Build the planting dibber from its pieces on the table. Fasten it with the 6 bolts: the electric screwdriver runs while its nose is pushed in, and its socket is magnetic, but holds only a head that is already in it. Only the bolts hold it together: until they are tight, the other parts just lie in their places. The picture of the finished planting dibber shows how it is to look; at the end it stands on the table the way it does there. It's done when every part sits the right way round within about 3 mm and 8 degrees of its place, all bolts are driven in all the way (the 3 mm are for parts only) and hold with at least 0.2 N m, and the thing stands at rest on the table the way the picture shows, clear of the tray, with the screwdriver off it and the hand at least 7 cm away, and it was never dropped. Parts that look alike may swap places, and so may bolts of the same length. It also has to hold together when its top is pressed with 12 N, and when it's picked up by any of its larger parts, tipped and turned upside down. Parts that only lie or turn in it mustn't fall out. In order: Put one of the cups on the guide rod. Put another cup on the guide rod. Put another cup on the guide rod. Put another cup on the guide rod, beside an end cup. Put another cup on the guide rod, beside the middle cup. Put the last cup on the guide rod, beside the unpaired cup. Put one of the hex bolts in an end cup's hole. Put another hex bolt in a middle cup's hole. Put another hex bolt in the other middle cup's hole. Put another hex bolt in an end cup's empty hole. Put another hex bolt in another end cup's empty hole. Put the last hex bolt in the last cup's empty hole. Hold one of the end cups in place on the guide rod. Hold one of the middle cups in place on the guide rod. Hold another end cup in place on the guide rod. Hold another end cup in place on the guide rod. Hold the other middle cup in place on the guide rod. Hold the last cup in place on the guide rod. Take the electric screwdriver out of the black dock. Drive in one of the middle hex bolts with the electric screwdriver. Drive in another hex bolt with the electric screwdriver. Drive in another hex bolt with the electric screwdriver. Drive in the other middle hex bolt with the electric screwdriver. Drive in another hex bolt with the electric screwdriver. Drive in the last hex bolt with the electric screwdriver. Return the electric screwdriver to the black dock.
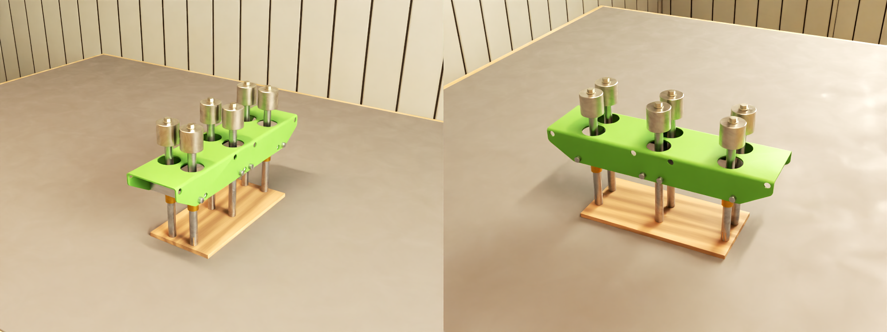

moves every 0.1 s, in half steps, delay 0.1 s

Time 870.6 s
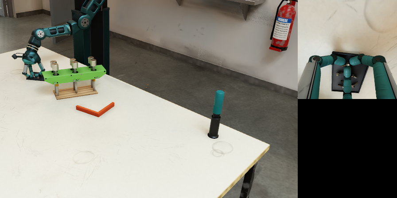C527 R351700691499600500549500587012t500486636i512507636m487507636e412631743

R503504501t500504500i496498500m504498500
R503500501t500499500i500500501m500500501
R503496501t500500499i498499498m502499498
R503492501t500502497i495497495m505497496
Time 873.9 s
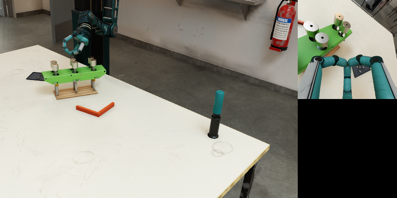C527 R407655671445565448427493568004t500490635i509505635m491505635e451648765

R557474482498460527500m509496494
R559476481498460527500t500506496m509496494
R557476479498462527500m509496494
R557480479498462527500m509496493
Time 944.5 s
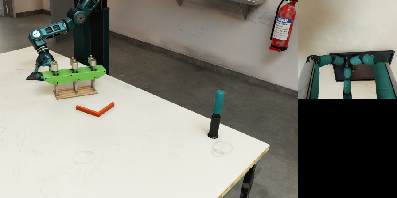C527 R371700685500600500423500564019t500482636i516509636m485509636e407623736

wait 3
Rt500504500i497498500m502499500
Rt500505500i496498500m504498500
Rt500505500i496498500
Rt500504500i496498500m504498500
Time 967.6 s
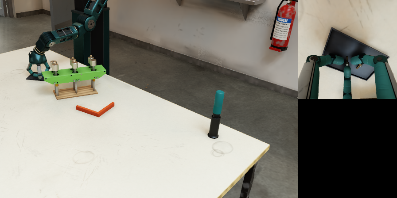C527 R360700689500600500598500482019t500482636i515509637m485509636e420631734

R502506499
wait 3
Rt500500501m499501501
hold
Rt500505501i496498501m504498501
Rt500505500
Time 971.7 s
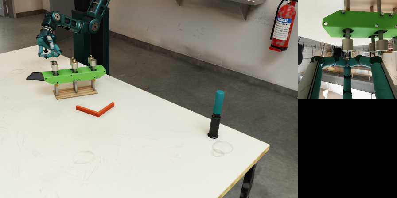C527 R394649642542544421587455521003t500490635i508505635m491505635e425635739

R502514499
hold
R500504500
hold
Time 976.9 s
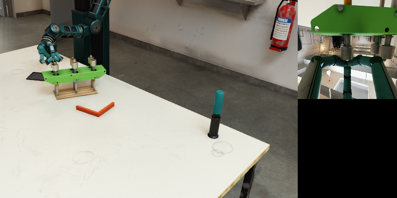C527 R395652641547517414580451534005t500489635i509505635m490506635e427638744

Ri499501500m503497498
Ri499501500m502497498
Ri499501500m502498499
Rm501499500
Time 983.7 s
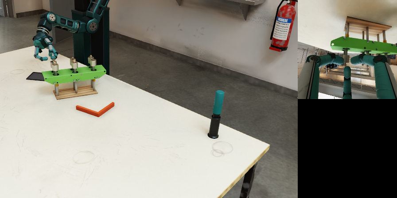C527 R385659658544561433590466528020t500481636i516509637m484509637e423637744

R471556555542486535500
R472558557543486537500
R473560559542486538500
R473562559541488536500
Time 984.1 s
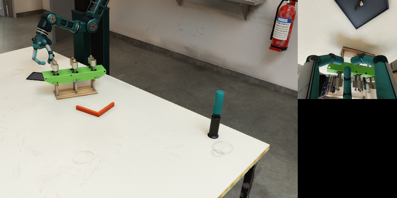C527 R378672671529587461594482529020t500481636i516509637m484509637e423636743

R472564557542488535500
R472562550539488533500
R478560541533490527500
R486550527524492520500
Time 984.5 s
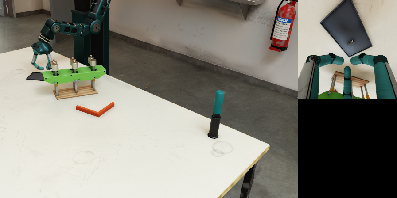C527 R372686684508599490594496535020t500481637i516509637m484509637e427638744

R492538517513496513500
R495522508507498508500
R498510504
hold
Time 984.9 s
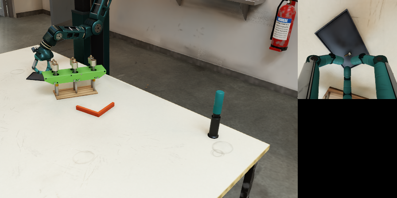C527 R370693687500600500593500538020t500481637i516509637m484509637e429639744

hold
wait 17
R498500504500498500500
R495502510500494500500
R493504511500492500500
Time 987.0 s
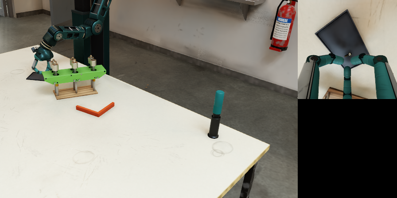C527 R369693687500600500593500538020t500481637i516509637m484509637e429639744

R496504509500492500500
R498506508500494500500
R498508508500494500500
R498510504500492500500
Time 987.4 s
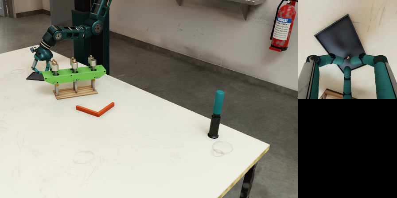C527 R368694690500600500590500543020t500481637i516509637m484509637e429640746

R499510503500492500500
R501514502498494501500
R501518502
R501520502
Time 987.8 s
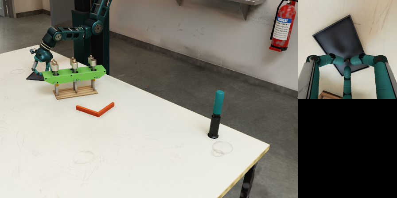C527 R368697690500600500588500547020t500481637i516509637m484509637e429640747

R500520500
R500516500
hold
hold
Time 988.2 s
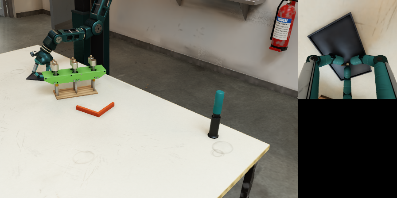C527 R368700690499600499588501548020t500481636i515509636m484509636e429640747

Ri501501500
hold
Rt500503500i498499500m502499500
R500504500t500505500i496498500m504498500
Ri496498501
Rt500504501i497498501m504498501
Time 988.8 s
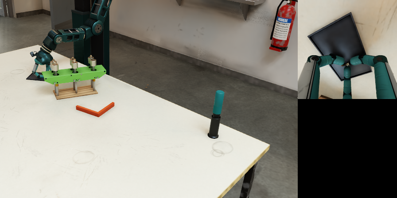C527 R368700690499600499588501548016t500484636i514508636m486508636e429640747

Rt500504501i497498501m504498501
R503500501i496498501m504498501
R503498501t500504500i496498500m504498500
R501494502t500501498i498499498m502499498
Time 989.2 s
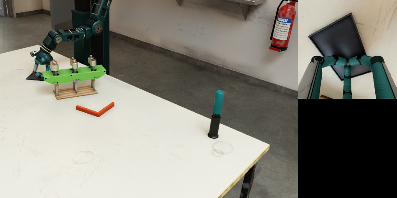C527 R368700690499600499588501548007t500489637i511506637m490506637e429640747

R500490500t500502496i496498495m504498495
R498490501t500504496i493496494m506496494
Ri494496495
R500500500
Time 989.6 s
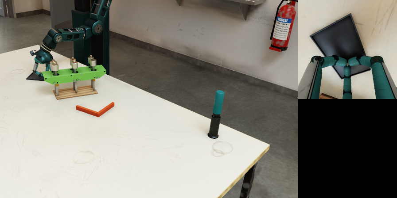C527 R368698690499600499588501548005t500489635i510506635m491505635e429640747

Rt500503498
hold
hold
Rm505497497
R502490499499500498500t500505497i492495494m508496495
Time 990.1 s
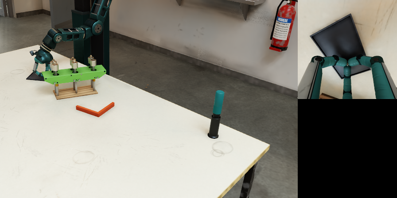C527 R368699690500600499588501548005t500490635i510506635m491505635e429640747

R504474500498502497500t500507495i490494492m510494492
R508462498492508491500
R516462492483516484500m509495493
R523462488475522478500t500506496
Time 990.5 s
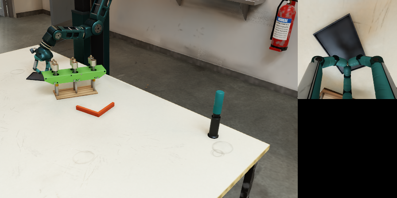C527 R369694690503600497589499546004t500490635i510506635m492505635e429640747

R530462488472526473500
R532462487472528470500
R531464486474528469500
R530466484474528469500
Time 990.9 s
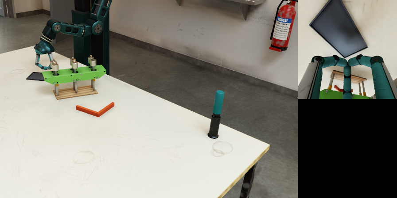C527 R375685687518595475595490529004t500490635i510506635m492505635e429641750

R530468484476528468500
R533468485477526467500
R533466485476526465500i489494492
R533468485478528464500
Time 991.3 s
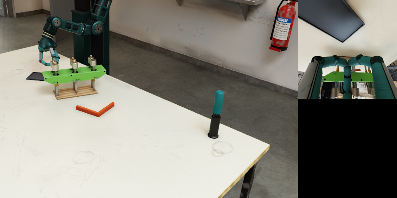C527 R382678683532583454595471513003t500491635i510506635m492505635e430642753

R535470484481528465500
R536468483483528464500
R536468483483526464500
R536468485484526463500
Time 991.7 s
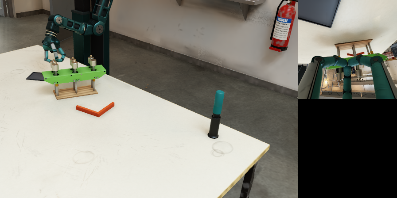C527 R390670678539565435585448500003t500491635i510506635m492505635e432643755

R536470485486526462500
R537472484488526461500
R538472482488526458500
R535470481489526460500
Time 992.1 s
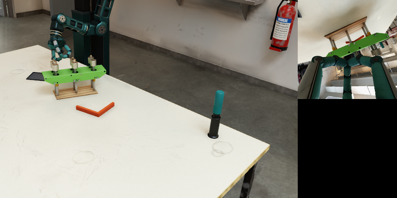C527 R398663675540546421566426491003t500491635i510506635m492505635e435645758

R538472482492524460500
R540470481496524458500
R540470481496524455500
R539472479497524457500
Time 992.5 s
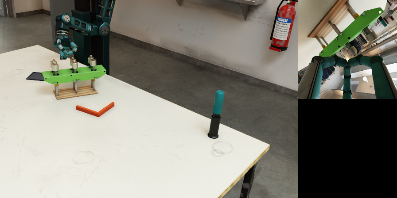C527 R406657670535529411539409485003t500491635i510506635m492505635e439646760

R539472479500522458500
R541472479502522457500
R541472479503522456500
R541472479505520455500m509496493
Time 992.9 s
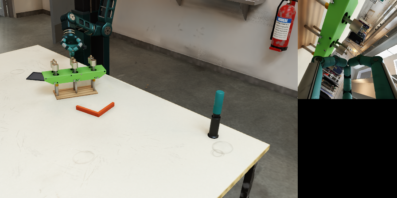C527 R414650666527519406505402482003t500491635i510506635m492505635e442647761

R540474481508520455500m509496493
R540476481511518456500i489493491
R539478479513518457500m509496494
R540478478513518457500m509496494
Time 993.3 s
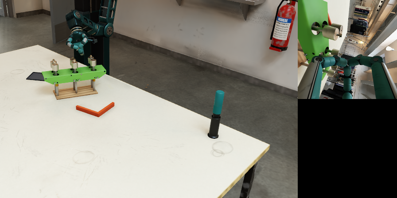C527 R423645661518518403470407478003t500491635i510506635m492505635e444647760

R542482477516516457500i489493492m509496494
R543486478519514458500i490493492m509496494
R541490479522514459500i489493492m509496494
R539498479523512460500i489493492m509496494
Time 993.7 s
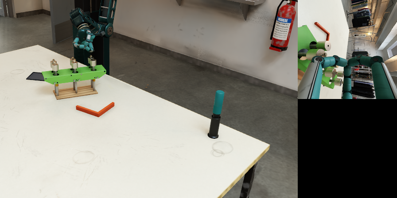C527 R432641656512525404440425473003t500491635i510506635m492505635e444646756

R539512479524510462500t500505497i489493492m509496494
R533526482522508468500i489493491m509496493
R523540488515506479500i489493491m509496493
R512542493507504489500i490493491m509496493
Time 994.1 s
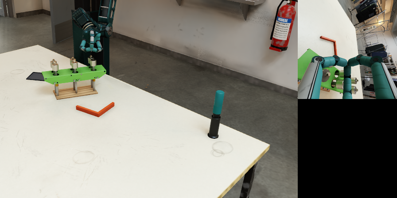C527 R440643652513538408420449468003t500491635i510506635m492505635e444645751

R505536497i490493491m509496493
R500522500i490493491m509496493
R500510500i490493492m509496494
R500502500i490493492m509496494
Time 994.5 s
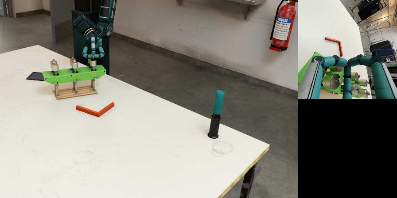C527 R441651651513540409417454468003t500491635i509505635m492505635e445645753

Ri490493492m509496494
Ri490493492m509496494
Ri490493491m509496493
Ri490493491m509496493
Ri490493491m509496493
Ri490493492m509496494
Ri490493492m509496494
Ri490493492m509496494
Ri490493492m509496494
Ri490493491m509496493
Ri490493491m509496493
Ri490493491m509496493
R500502500i490493492m509497494
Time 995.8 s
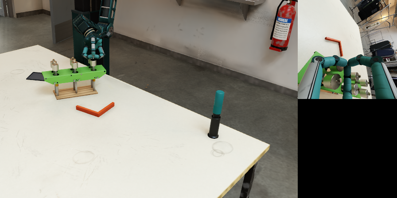C527 R441651651513540409417454468003t500491635i509505635m492505635e445645753

R500508500503500501500i490492492m509497494
R499510498i490492492m509497494
R499508498i490492492m509497494
Ri490492491m509497493
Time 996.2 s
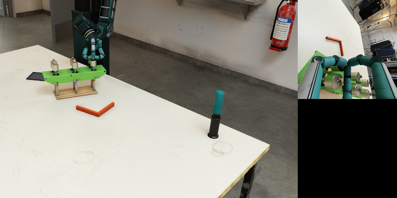C527 R441653651513541410417454467003t500491635i509505635m492505635e445645753

R499502498i490492491m509497494
Ri490492491m509497494
R501502497i490492491m509497494
Ri490492491m509497494
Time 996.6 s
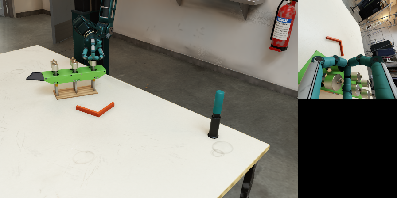C527 R441653651513541410417454467003t500491635i510506635m492505635e445645753

R501502497497500499500i490492491m509497494
R502500499492498498500i490492491m509497494
R500500500486498497500i490492491m509497494
R501500502482500497500i490492491m509497494
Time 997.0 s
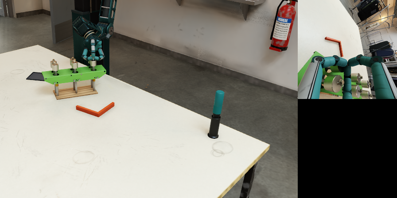C527 R441653650514538408417454468003t500491635i509505635m492505635e445646753

R499500503482502497500i490492491m509497494
R499500503482500497500i490492491m509497494
R499502503483500499500i490492491m509497494
R501502502486500499500i490492491m509497494
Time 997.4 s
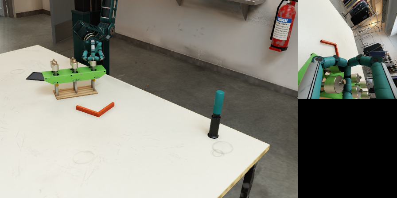C527 R441653651515525404416452475003t500491635i509505635m492505635e447647758

R501502502489500497500i490492491m509497494
Ri490492491m509497494
R500502500497500499500i490492491m509497494
Ri490492491m509497494
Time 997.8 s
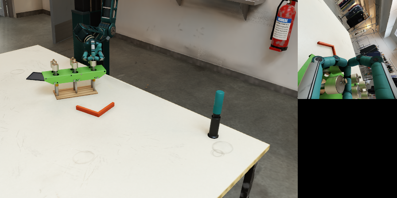C527 R441652651515518403416451478003t500491635i509505635m492505635e448647760

Ri490492491m509497494
Ri489492491m509497494
Ri489492491m509497494
Ri490492491m509497494
Ri490492491m509497494
